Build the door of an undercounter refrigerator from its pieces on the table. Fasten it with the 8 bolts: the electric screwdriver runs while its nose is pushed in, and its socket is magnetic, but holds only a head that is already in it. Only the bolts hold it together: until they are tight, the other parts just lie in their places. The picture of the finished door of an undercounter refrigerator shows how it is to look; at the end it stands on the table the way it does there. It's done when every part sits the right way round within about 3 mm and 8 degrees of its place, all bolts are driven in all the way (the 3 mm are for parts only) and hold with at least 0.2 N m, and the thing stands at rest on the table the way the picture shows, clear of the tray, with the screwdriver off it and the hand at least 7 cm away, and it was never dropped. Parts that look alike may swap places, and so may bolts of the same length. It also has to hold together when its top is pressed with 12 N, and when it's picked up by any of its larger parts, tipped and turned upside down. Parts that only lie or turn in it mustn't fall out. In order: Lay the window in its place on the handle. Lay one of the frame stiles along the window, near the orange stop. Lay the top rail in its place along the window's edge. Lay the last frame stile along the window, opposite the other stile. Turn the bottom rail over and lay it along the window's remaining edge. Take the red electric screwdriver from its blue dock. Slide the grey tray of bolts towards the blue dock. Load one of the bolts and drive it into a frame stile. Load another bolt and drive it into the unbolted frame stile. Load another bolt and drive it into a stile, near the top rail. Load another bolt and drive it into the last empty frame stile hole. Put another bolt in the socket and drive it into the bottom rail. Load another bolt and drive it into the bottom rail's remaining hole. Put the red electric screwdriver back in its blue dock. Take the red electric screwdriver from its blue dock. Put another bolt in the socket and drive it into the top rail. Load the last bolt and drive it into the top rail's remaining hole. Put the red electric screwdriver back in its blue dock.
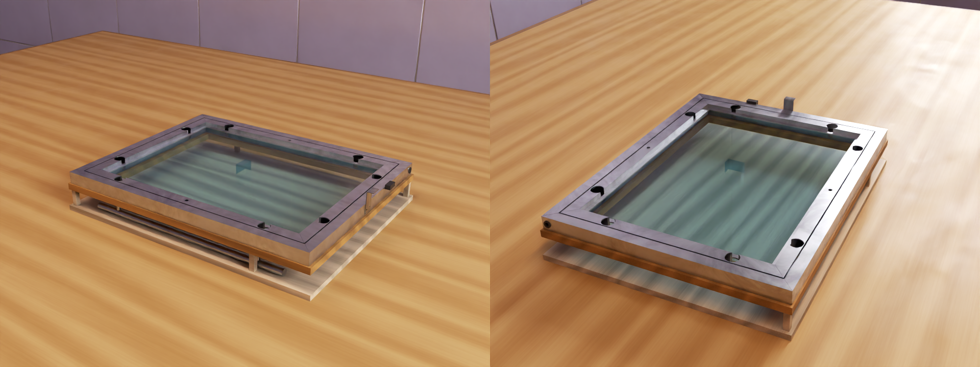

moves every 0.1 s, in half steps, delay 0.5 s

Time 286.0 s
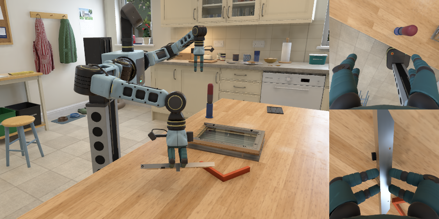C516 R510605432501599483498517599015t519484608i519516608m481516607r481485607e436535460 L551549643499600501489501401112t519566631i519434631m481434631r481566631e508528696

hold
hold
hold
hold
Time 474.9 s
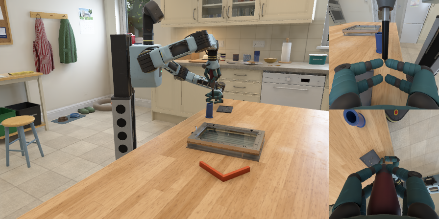C516 R576570651507598521437489576007t519488629i519511629m481511628r481488629e543507569 L580606657462525411408500540007t519512608i519489609m481489609r481511609e528568718

R498494496i503481490m504483491r504520490
R497488495i503481490m504483491r504520490
R496480491i503481490m504483491r504520490
R494474492i503481490m504483491r504520490e496486495
R493472490i503481490m504483491r504520490
R496478493i504481490m504483491r504520490
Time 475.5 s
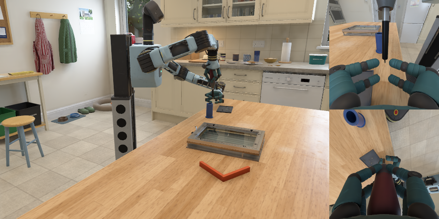C516 R576570651507598521437488576007t519488629i519511629m481511628r481488629e543507569 L580606657462525411408500540016t519516609i519484609m481484609r481516609e528568718

R497486495i504481490m504483491r504520490
Ri504481490m504483491r504520490
Ri504481490m504483491r504520490
Ri504481490m504483491r504520490
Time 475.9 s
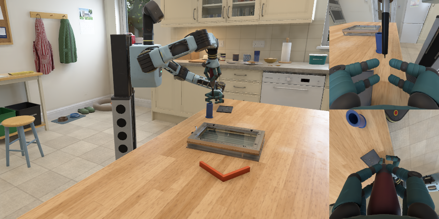C516 R576567651507598521437488576007t519488629i519511629m481511628r481488629e543506568 L580606657462525411408500540016t519516609i519484609m481484609r481516609e528568718

R496496497i504481490m504483491r504520490
Ri504481490m504483491r504520490
Ri504481490m504483491r504520490
Rt498511496i504481490m504483491r504520490
Ri504481490m504483491r504520490
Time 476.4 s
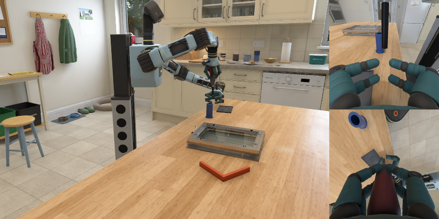C516 R576565650507598521437489576007t519488629i519511629m481511628r481488629e542505568 L580606657462525411408500540016t519516609i519484609m481484609r481516609e528567718

Ri504481490m504483491r504520490
Rt498511495i504481490m504483491r504520490
Ri504481490m504483491r504520490
Ri504481490m504483491r504520490
Ri504481490m504483491r504520490
Ri504481490m504483491r504520490
Ri504481490m504483491r504520490
Ri504481490m504483491r504520490
Ri504481490m504483491r504520490
Ri504481490m504483491r504520490
Ri504481490m504483491r504520490
Ri504481490m504483491r504520490
Ri504481490m504483491r504520490
Ri504481490m504483491r504520490
Ri504481490m504483491r504520490
Ri504481490m504483491r504520490
Ri504481490m504483491r504520490
Ri504481490m504483491r504520490
Ri504481490m504483491r504520490
Ri504481490m504483491r504520490
Ri504481490m504483491r504520490
Ri504481490m504483491r504520490
Ri504481490m504483491r504520490
Ri504481490m504483491r504520490
Ri504481490m504483491r504520490
Ri504481490m504483491r504520490
Ri504481490m504483492r504520490
Ri504481490m504483492r504520490
Ri504481490m504483491r504520490
Ri504481490m504483491r504519490
Ri504481490m504483491r504519490
Ri504481490m504483491r504519490
Ri504481490m504483491r504519490
Ri504481490m504483491r504519490
Ri504481490m504483491r504519490
Ri504481490m504483491r504519490
Ri504481490m504483491r504519490
Ri504481490m504483491r504519490
Ri504481490m504483491r504519490
Ri504481490m504483491r504519490
Ri504481490m504483491r504519490
Ri503481490m504483491r504519490
Ri503481490m504483491r504519490
Ri503481490m504483491r504519490
Ri503481490m504483491r504519490
Ri503481490m504483491r504519490
R496492497i503481490m504483491r504519490
R497488495i503481490m504483491r504519490 L497498499
R497486481500498500500i503481490m504483491r504519490 L503492512501500497500
R496490464498494501500i503481490m504483491r504519490 L513486527502502495500t500497500i500503500m500504500r500496500
R496496437498488501500i503481490m504483491r504519490 L527484533507512474500t500498499i500502499m500503498r500497499
R497502412496482500500i503481490m504483491r504519490 L539490530516524450500t500496497i500507496m500507496r500493496
R500506391494478501500i503481490m504483491r504519490 L545498520525536423500t500493495i500511493m500511492r500489492
R499506380492476502500i503481490m504483491r504519490 L551504513529546404500t500492495i500512492m500511492r500489492
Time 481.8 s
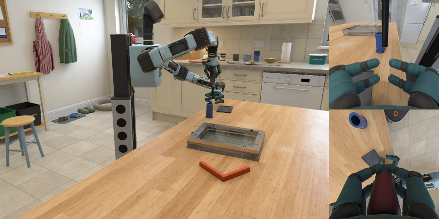C516 R576564650507598521436488576007t519488630i519511629m481511629r481488629e542504567 L580606657462525411408500540016t519516609i519484609m481484609r481516609e528567718

R498506378492474502500i503481490m504483491r504519490 L554508509533556395500t500494497i500509495m500509495r500491495
R498506378492474502500i503481490m504483491r504519490 L555510509536564396500t500503504i500494505m500494505r500506505e524454499
R496508377492474502500i503481490m504483491r504519490 L557512508540572400500i500492507m500494506r500506506
R495506376492474502500i503481490m504483491r504519490e464514417 L556514506544580407500i500493506
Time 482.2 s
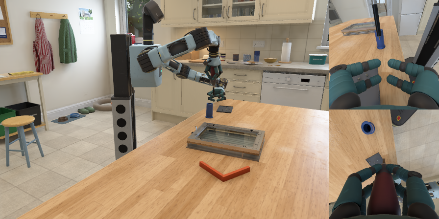C516 R576564639506598520431490572007t519488630i519511629m481511628r481488629e542504559 L585605663460537416413514547009t519513607i519488607m481488607r481512607e532564717

R490506376492474502500i503481490m503483491r504519490 L555514504548586416500
R489506376492474502500i503481490m503483491r504519490 L554514505553590425500
R482506377492474502500i503481490m503483491r504519490 L550512507551586435500
R478508377492474502500t498512494i503481490m503483491r504519490 L543512506546576444500
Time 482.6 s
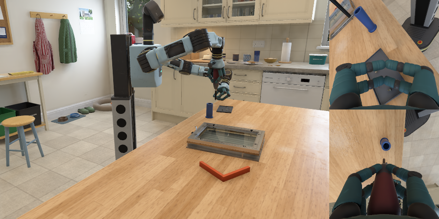C516 R576565619503599517421492561007t519488630i519511629m481511628r481488629e539506543 L594607665469573439453544576000t519509606i519493605m481492606r481508606e536557716

R473510377494474501500i503481490m503483491r504519490e440520427 L529518506533554459500
R471510376494474501500i503481490m503483491r504519490 L515528504521534474500
R464510377493476499500i503481490m503483491r504519490 L505526502
R461510379491476500500i503481490m503483491r504519490 L500516500505506496500
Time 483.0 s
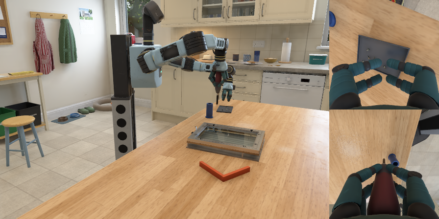C516 R575567598500599513413493549007t519488630i519511629m481511628r481488629e532509529 L604610666489596474518527595007t519512609i519488609m481488609r481511609e540551713

R455510382491476500500i503481490m503483491r503519490
R452510383491476500500i503481490m503483491r503519490 L496500502
R446508386494478501500i503481490m503483491r503519490
R445504387493478499500i503481490m503483491r503519490
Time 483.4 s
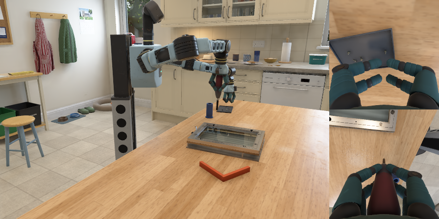C516 R571569577498599510406495535007t519488629i519511629m481511628r481488629e521512515 L610614667506600494550502586007t519512609i519488609m481488609r481512609e542550712

R443504388493478499500i503481490m503483491r503519490
R444504390493478499500i503481490m503483491r503519490
R444506390493478499500i503481490m503483491r503519490
R445506389493478499500i503481490m503483491r503519490
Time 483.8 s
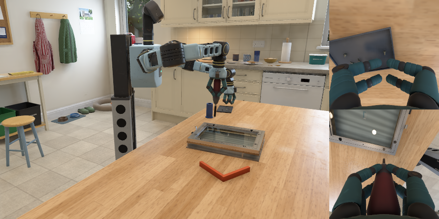C516 R564571556498600506402497522007t519488629i519511629m481511628r481488629e507518505 L610616667507600495552501586007t519512609i519488609m481488609r481512609e542550711

R446506390491478500500i503481490m503483491r503519490
R446506395491478500500i503481490m503483491r503519490e428544502
R453504409494482501500i503481490m503483491r503519490 Le502496499
R461502425494484501500i503481490m503483491r503519490e454532507
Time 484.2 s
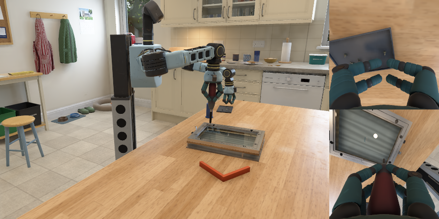C516 R554572537499600503400498509007t519488629i519511629m481511628r481488629e490526498 L610616667507600495552501586007t519512609i519488609m481488609r481512609e542550711

R473498449i503481490m503483491r503519490
R483498470496492500500i503481490m503483491r503519490
R492498488i503481490m503483491r503519490
Ri503481490m503483491r503519490
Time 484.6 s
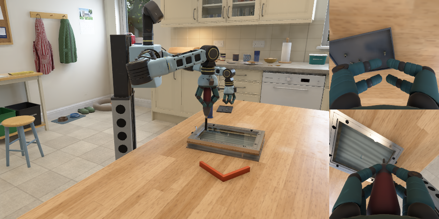C516 R546574518499600499400499497007t519488629i519511629m481511628r481488629e475534497 L610616667507600495552501586007t519512609i519488609m481488609r481512609e542551711

Ri503481490m503483491r503519490
R496496502i503481490m503483491r503519490
Ri503481490m503483491r503519490
Ri503481490m503483491r503519490
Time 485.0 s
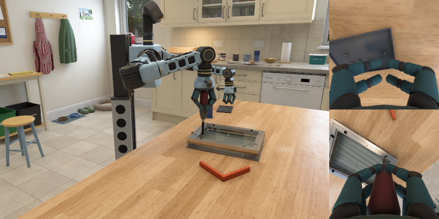C516 R541575509499600497400499490007t519488629i519511629m481511628r481488629e468538499 L610616667507600495552501586007t519512609i519488609m481488609r481512609e542550711

Ri503481490m503483491r503519490
Ri503481490m503483491r503519490
Ri503481490m503483491r503519490
Ri503481490m503483491r503519490
Ri503481490m503483491r503519490
Ri503481490m503483491r503519490
Ri503481490m503483491r503519490
Ri503481490m503483491r503519490
Ri503481490m503483491r503519490
Ri503481490m503483491r503519490
Ri503481490m503483491r503519490
Ri503481490m503483491r503519490
Ri503481490m503483491r503519490
Ri503481490m503483491r503519490
Ri503481490m503483491r503519490
Ri503481490m503483491r503519490
Ri503481490m503483491r503519490
Ri503481490m503483491r503519490
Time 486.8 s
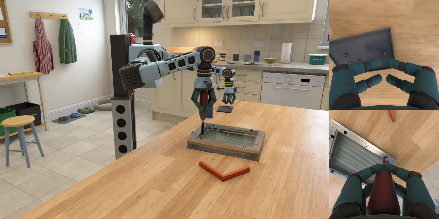C516 R541575509499600496401499490007t519488629i519511629m481511628r481488629e468539499 L610616667507600495552501586007t519512609i519488609m481488609r481512609e542550711

Ri503481490m503483491r503519490
Ri503481490m503483491r503519490
Ri503481490m503483491r503519490
Ri503481490m503483491r503519490
Ri503481490m503483491r503519490
Ri503481490m503483491r503519490
Ri503481490m503483491r503519490
R493502499i503481490m503483491r503519490
R489510496i503481490m503483491r503519490
R487514495i503481490m503483491r503519490
R489516496i503481490m503483491r503519490
R493512499i503481490m503483491r503519490
R496508502i503481490m503483491r503519490
R499504503i503481490m503483491r503519490
R499502503i503481490m503483491r503519490
R499502503i503481490m503483491r503519490
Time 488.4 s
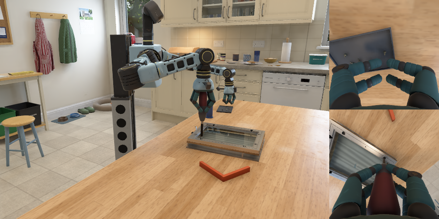C516 R540577508499600496401499490007t519488629i519511629m481511628r481488629e466539499 L610616667507600495552501586007t519512609i519488609m481488609r481512609e542550711

R496504502i503481490m503483491r503519490
Ri503481490m503483491r503519490
Ri503481490m503483492r503519490 L498500501
R498502501i503481490m503484492r503519490
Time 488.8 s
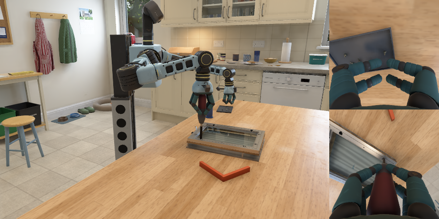C516 R540579508499600496401499490007t519488629i519511629m481511628r481488629e465540499 L610616667507600495551501586007t519512609i519488609m481488609r481512609e542550711

Ri503481490m503484492r503519490
Ri503481490m503483492r503519490
Ri503481490m503483492r503519491
Ri503481490m503483492r503519491
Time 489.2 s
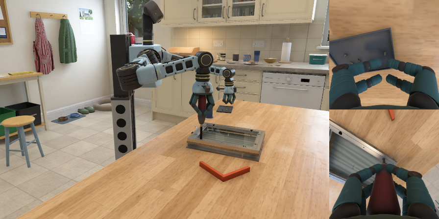C516 R539580508499600496401499490007t519488629i519511629m481511628r481488629e465540499 L609616668507600495552501586007t519512609i519488609m481488609r481512609e542550711

Ri503481490m503483492r503519491
Ri503481490m503483492r503519490
R498498501i503481490m503483492r503519490
R499494503i503481490m503483492r503519490
R499490503i503481490m503483492r503519491
R498490501i503481490m503483492r503519491
R498490501i503481490m503483491r503519490
Ri503481490m503483491r503519490
R497492504i503481490m503483491r503519490
Ri503481490m503483491r503519490
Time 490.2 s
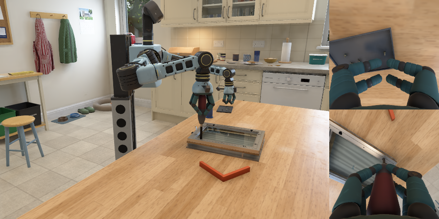C516 R540579508499600496401499490007t519488629i519511629m481511628r481488629e465540499 L610616667507600495552501586007t519512609i519488609m481488609r481512609e542550711

Ri503481490m503483491r503519490
Ri503481490m503483491r503519490
Ri503481490m503483491r503519490
Ri503481490m503483491r503519490
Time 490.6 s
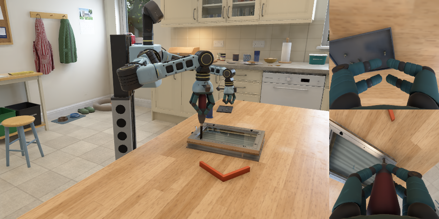C516 R540578508499600496401499490007t519488629i519511629m481511629r481488629e465539499 L610616667507600495552501586007t519512609i519488609m481488609r481512609e542550711

Ri503481490m503483491r503519490
Ri503481490m503483491r503519490
Ri503481490m503483491r503519490
Ri503481490m503483491r503519490
Ri503481490m503483491r503519490
Ri503481490m503483491r503519490
Ri503481490m503483491r503519490
Ri503481490m503483491r503519490
Ri503481490m503483491r503519490
Ri503481490m503483491r503519490
Ri503481490m503483491r503519490
Ri503481490m503483491r503519490
Ri503481490m503483491r503519490
Ri503481490m503483491r503519490
Ri503481490m503483491r503519490
Ri503481490m503483491r503519490
Ri503481490m503483491r503519490
Ri503481490m503483491r503519490
Ri503481490m503483491r503519490
Ri503481490m503483491r503519490
Ri503481490m503483491r503519490
Ri503481490m503483491r503519490
Ri503481490m503483491r503519490
Ri503481490m503483491r503519490
Ri503481490m503483491r503519490
R498498501i503481490m503483491r503519490
R498500501i503481490m503483491r503519490
R498502501i503481490m503483491r503519490
R499502503i503481490m503483491r503519490
R497502504i503481490m503483491r503519490
R497502504i503481490m503483491r503519490
